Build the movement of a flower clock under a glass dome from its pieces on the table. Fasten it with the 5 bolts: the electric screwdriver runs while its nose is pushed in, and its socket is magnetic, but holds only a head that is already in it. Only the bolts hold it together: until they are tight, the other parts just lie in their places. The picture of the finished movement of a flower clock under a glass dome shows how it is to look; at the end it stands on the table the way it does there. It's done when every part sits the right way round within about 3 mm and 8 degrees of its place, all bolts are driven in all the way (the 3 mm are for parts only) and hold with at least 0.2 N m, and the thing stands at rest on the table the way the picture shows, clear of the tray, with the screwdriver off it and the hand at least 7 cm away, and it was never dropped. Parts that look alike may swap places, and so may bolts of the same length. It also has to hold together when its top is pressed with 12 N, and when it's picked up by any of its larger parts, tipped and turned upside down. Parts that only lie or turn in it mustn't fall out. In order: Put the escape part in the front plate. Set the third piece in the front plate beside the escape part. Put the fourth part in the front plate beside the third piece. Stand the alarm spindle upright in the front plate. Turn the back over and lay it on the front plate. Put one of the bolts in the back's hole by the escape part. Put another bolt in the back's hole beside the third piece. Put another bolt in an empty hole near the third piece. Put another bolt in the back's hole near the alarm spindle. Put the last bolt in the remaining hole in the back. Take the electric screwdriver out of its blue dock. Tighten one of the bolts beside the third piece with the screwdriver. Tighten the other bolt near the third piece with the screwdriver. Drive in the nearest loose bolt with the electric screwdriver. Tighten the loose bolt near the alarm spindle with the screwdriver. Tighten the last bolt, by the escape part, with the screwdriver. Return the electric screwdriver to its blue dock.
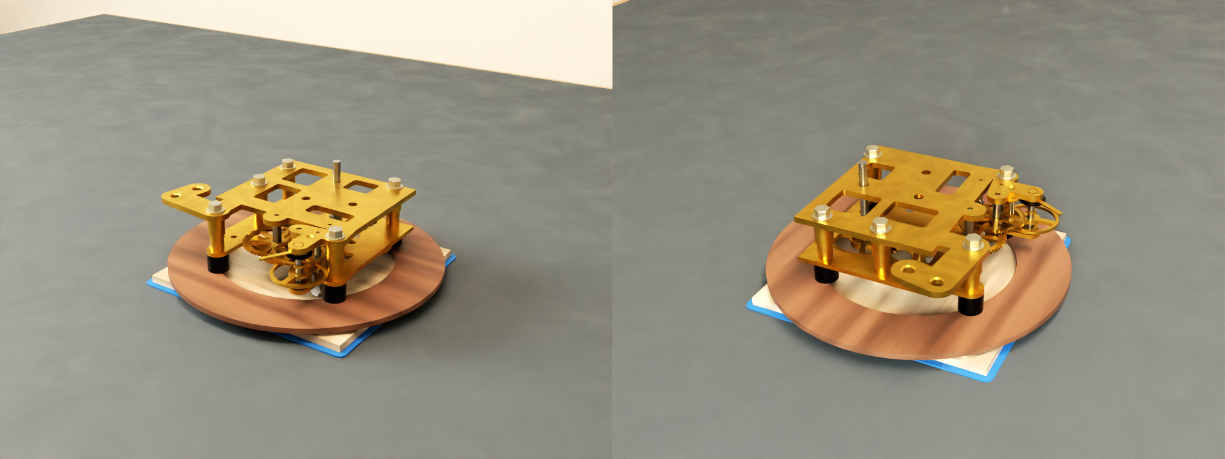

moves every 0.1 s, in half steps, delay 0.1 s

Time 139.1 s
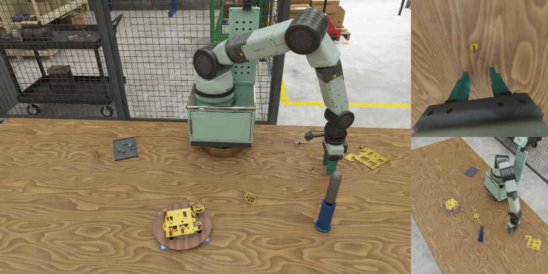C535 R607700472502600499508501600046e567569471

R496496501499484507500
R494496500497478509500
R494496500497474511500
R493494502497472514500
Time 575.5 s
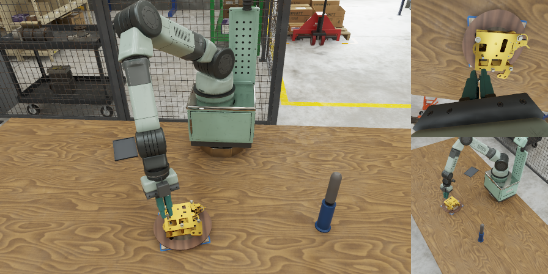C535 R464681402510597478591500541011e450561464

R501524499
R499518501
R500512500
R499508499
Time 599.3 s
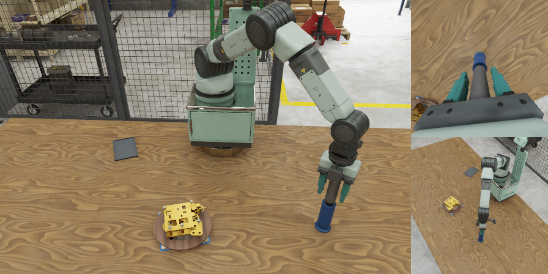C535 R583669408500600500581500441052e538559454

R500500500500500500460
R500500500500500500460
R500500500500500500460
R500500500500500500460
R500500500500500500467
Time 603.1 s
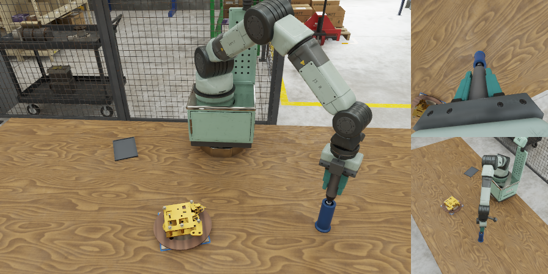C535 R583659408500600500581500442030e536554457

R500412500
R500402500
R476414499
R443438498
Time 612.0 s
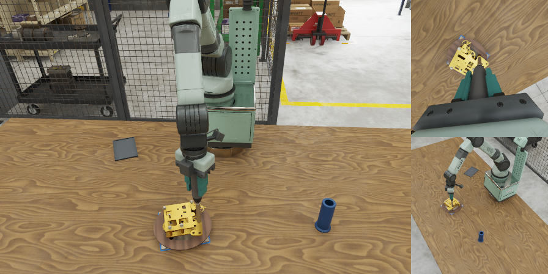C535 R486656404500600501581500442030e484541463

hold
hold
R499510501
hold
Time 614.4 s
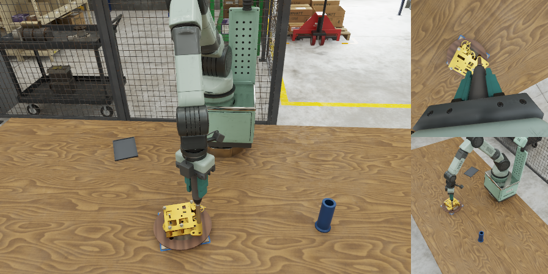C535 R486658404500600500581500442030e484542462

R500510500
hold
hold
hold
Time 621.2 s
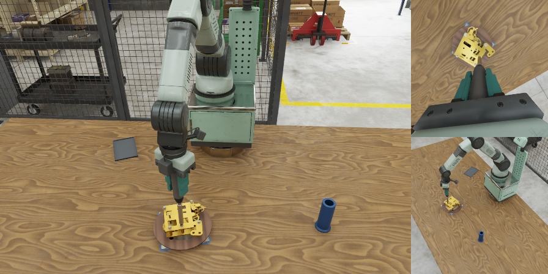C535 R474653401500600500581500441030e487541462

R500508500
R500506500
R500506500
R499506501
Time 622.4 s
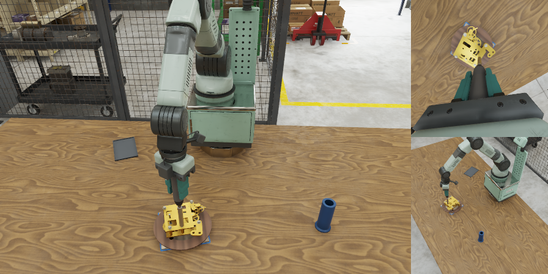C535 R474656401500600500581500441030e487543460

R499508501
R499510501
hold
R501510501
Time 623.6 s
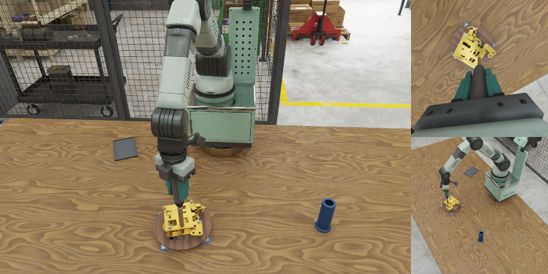C535 R474657401500600501581500441030e487543460

hold
hold
hold
hold
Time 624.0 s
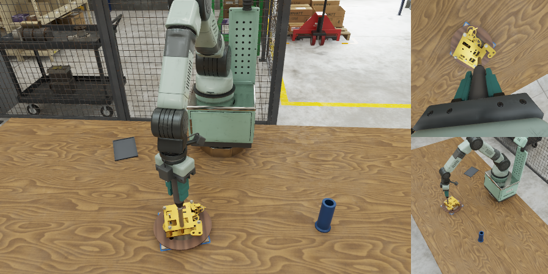C535 R474657401500600500581500442030e486543460

hold
R500512500
hold
hold
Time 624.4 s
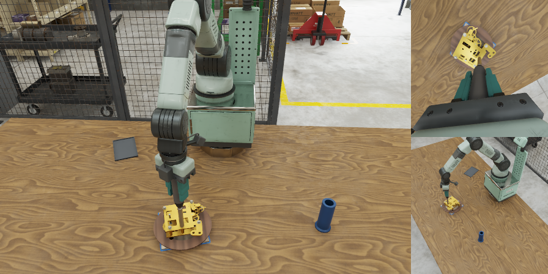C535 R474657400500600501581500441030e486544459

hold
hold
hold
hold
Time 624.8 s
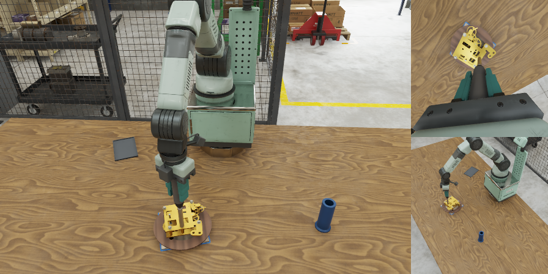C535 R474657400500600501581500442030e486544459

R500512503
hold
hold
hold
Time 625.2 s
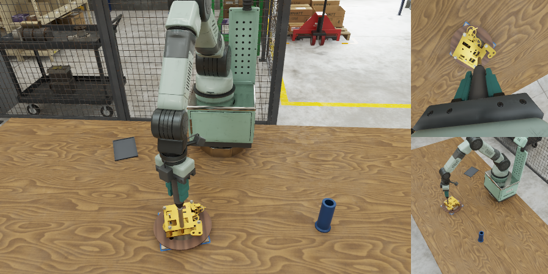C535 R474658401500600501581500442030e486544459

hold
hold
hold
R500512500
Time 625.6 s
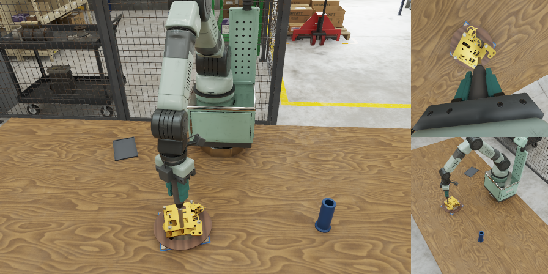C535 R474658401500600501581500442030e486544459

hold
hold
hold
hold
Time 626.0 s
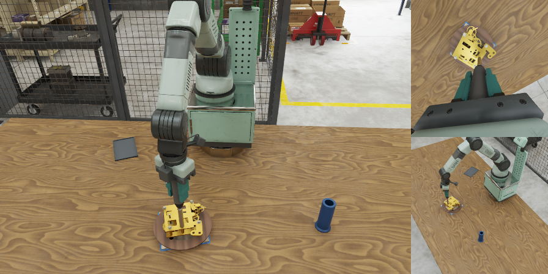C535 R474658400500600501581500442030e486544459

Re525504491
hold
R501512501
hold
hold
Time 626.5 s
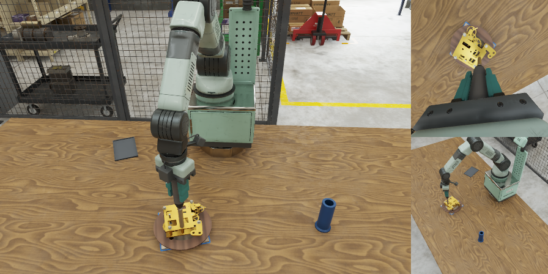C535 R474658400500600501581500442030e490544458

R500506503
R500498503
R499484501
R499472501
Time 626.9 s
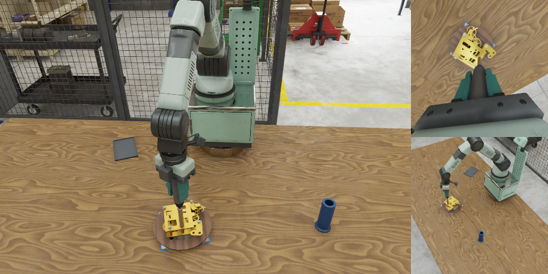C535 R474657401500600500581500442030e490543459

R487460499
R476456493
R466470492
R463490492
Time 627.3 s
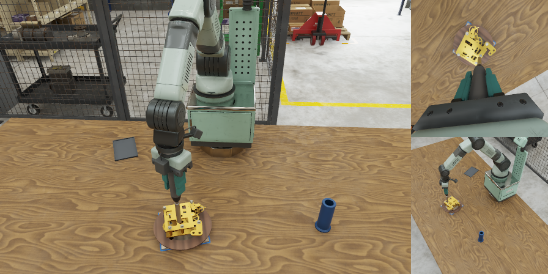C535 R470649400500600501581500441030e488541462

R470506493
R480510495
R493512496
R499512499
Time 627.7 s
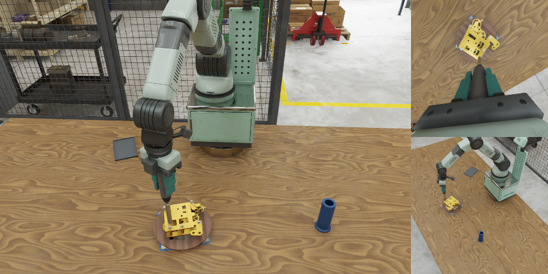C535 R465651399500600501581500441030e486543460

R500508500
R500504500
R500502500
hold
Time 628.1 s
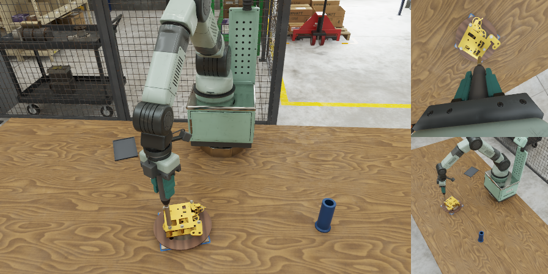C535 R465652399500600501581500441030e486544459

hold
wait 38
R500504500
R501508499
R500508500
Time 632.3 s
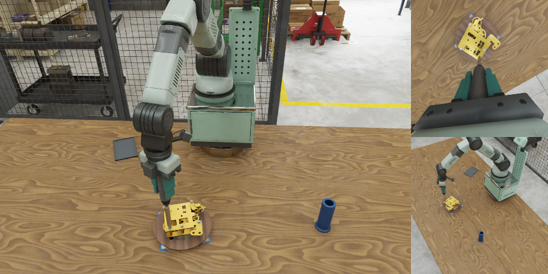C535 R465653399500600500581500441030e486544459

R500506500499500501500
R500506500
R500508500
R500510500
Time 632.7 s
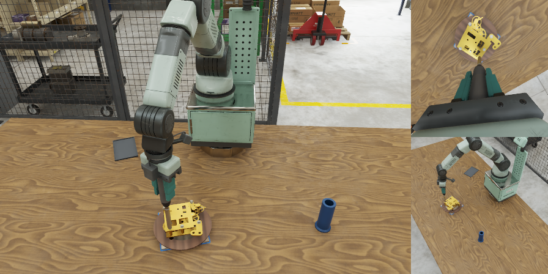C535 R465654399500600500581500441030e486544459

hold
R500508500
R500510500
R501510499
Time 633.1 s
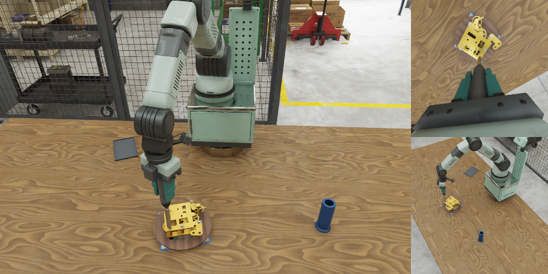C535 R465655399500600501581501441030e486545458

R501510499
hold
R500508500
hold
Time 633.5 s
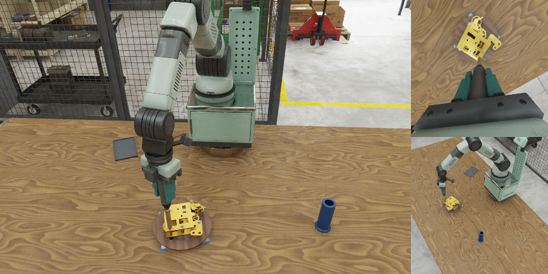C535 R465656399500600500581500441030e486545458

R500510500
hold
R500510500
hold
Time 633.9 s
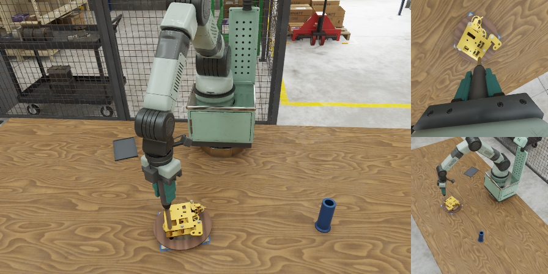C535 R465656399500600500581500441030e486545458

R500510500
hold
R500510500
hold
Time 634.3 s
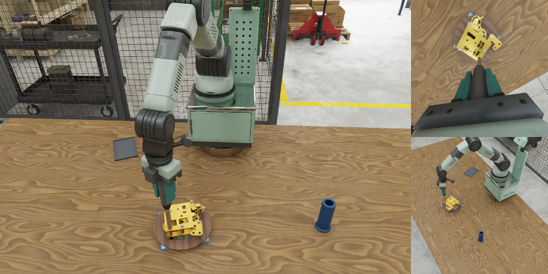C535 R465657399500600500581500441030e486546458

R500510500
hold
R500510500
hold
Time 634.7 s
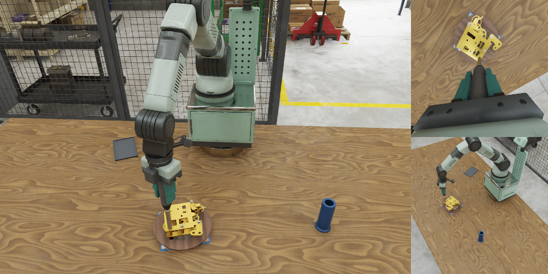C535 R465657399500600501581500441030e486546458

R500510500
hold
R500512500
hold
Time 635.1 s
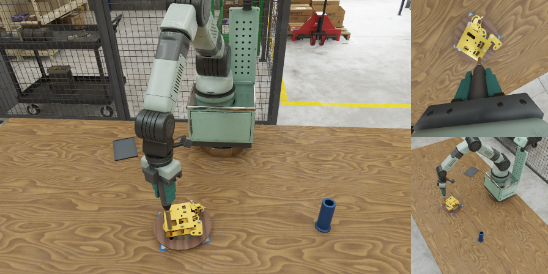C535 R465657399500600501581500441030e485546457

hold
hold
hold
hold
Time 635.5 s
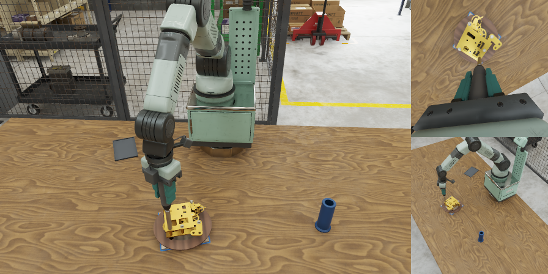C535 R465657399500600501581500441030e485546457

hold
R500510500
hold
R500512500
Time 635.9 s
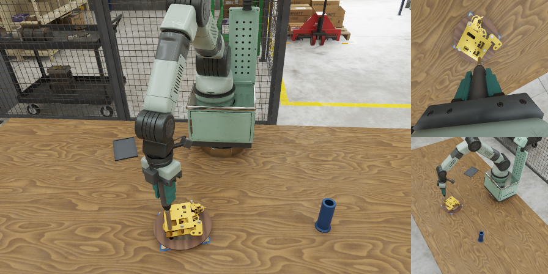C535 R465657399500600501581500441030e485546457

hold
hold
hold
hold
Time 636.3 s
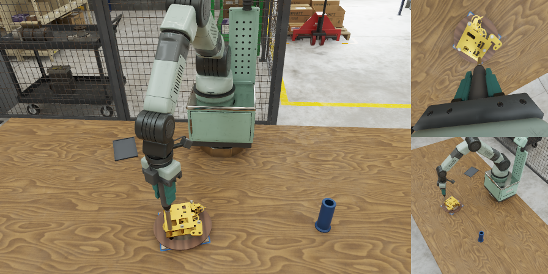C535 R465658399500600501581500441030e485546457

hold
hold
R500512500
hold
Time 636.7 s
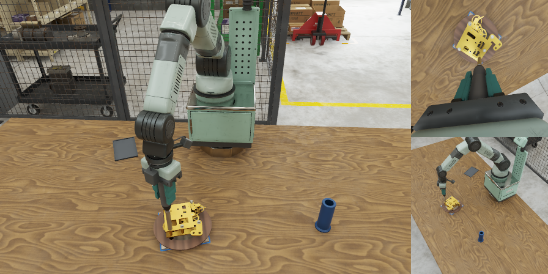C535 R465658399500600501581500442030e485546457

hold
hold
hold
Re507506493
hold
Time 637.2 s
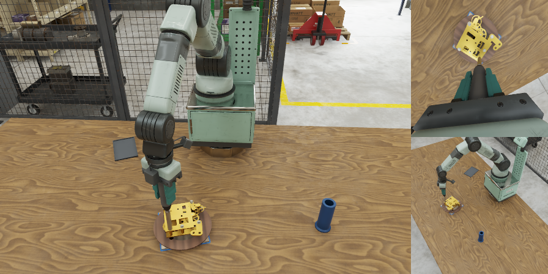C535 R465658399500600501581500441030e485546457

hold
hold
hold
R500506500
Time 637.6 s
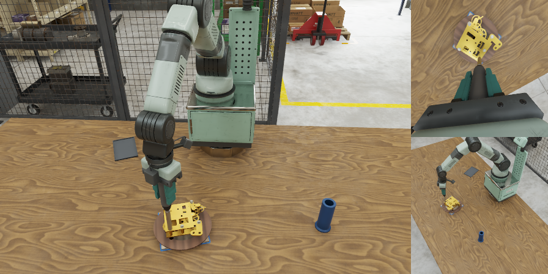C535 R465658399500600501581501442030e486546457

R500498500
R500484500
R499470501
R496460513
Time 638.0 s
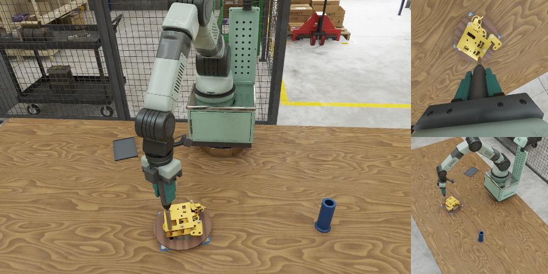C535 R465656399500600500581500442030e487545457

R489458531
R484470551
R478484565
R481496565
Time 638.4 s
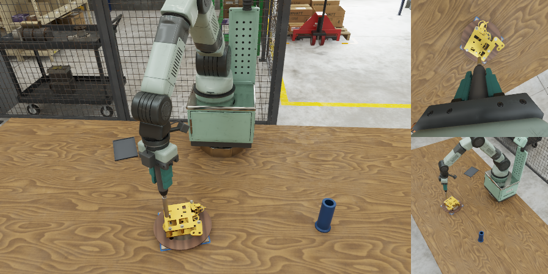C535 R462649408500600500581500441030e486538466

R483500558
R488504541
R491508527
R495512514
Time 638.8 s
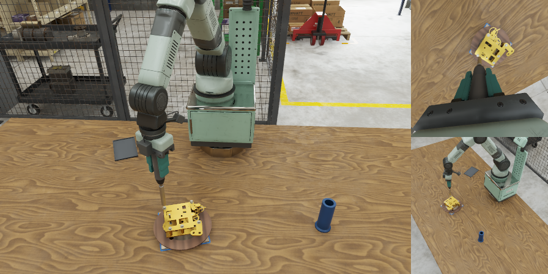C535 R459650417500600500581500441030e485534471

R499512507
R501510501
R500508500
hold
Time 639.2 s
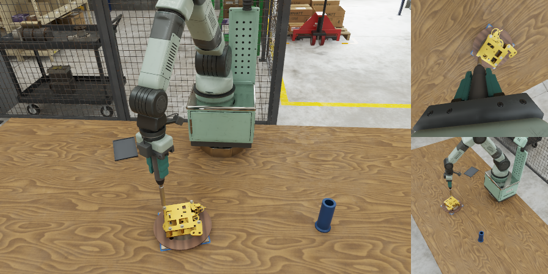C535 R459652418500600500581500441030e484535470

R500500500
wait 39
R500502500
R500506500
R500508500
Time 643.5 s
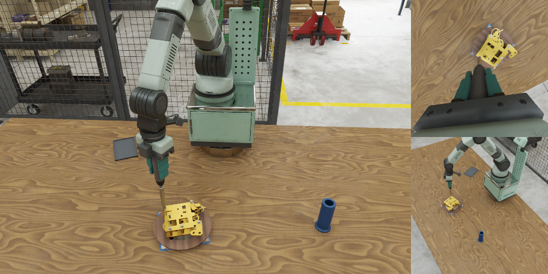C535 R459653418500600500581500441030e484536469

R500506500
R500506500
R500506500
R500508500
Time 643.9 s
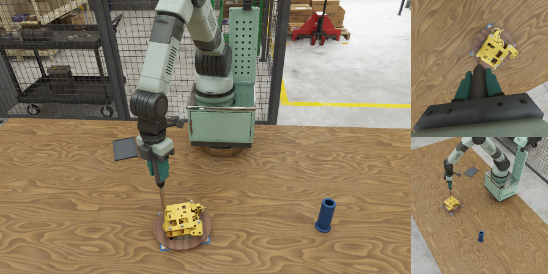C535 R459654418500600500581500442030e484536469

R500510500
hold
R500508500
R499508501499500499500
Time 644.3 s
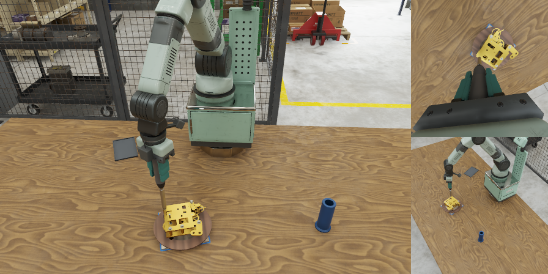C535 R459655418500600500581500441030e484537468

R500506500
R500506500
R501508499
R500508500
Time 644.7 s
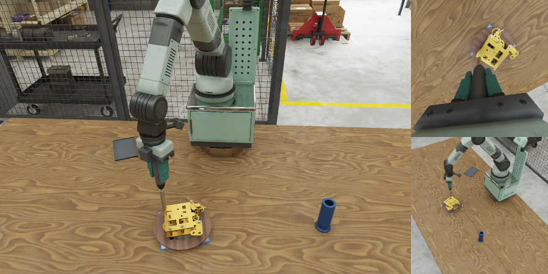C535 R459656418500600500581500442030e483537468

R500508500
R500508500
R500510500
hold
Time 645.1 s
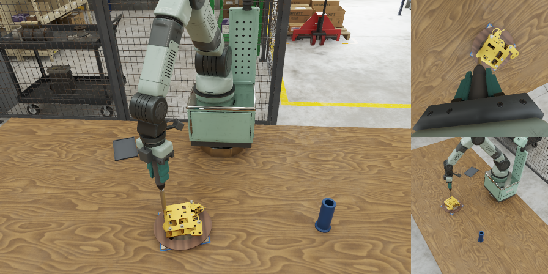C535 R459656418501600500581500442030e483537467

hold
hold
R500510500
hold
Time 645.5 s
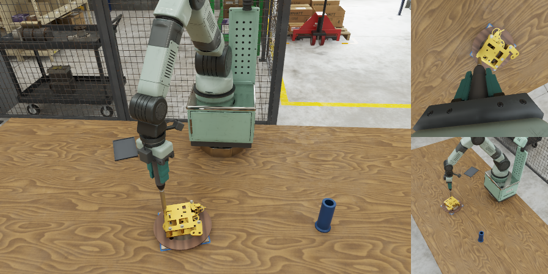C535 R459657418501600500581500442030e483537467

hold
hold
hold
hold
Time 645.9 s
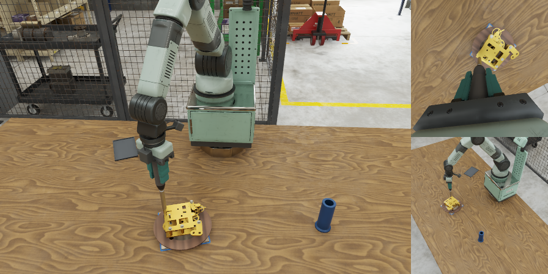C535 R459657418501600500581500442030e483538467

R500510500
hold
hold
hold
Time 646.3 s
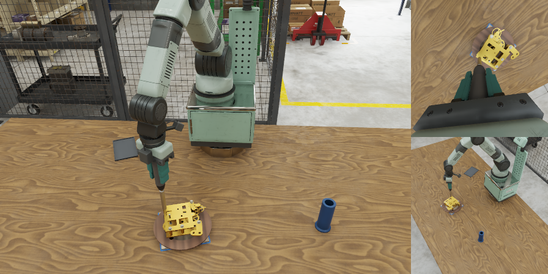C535 R459657418501600500581500442030e483538467

hold
R501510501
hold
hold
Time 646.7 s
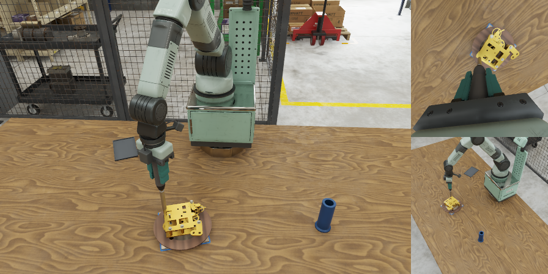C535 R459657418501600500581500442030e483538467

hold
R500510500
hold
hold
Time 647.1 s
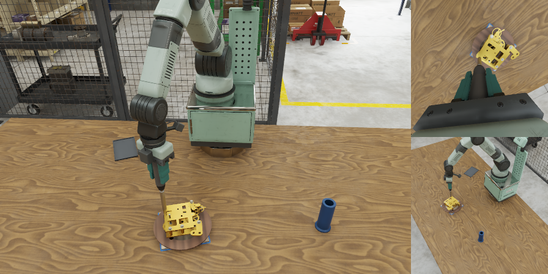C535 R459657418501600500581500442030e483538467

hold
hold
R500510500
hold
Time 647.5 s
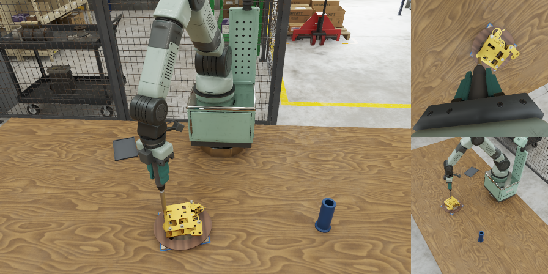C535 R459658418501600500581500442030e483538467

hold
hold
hold
R500510500
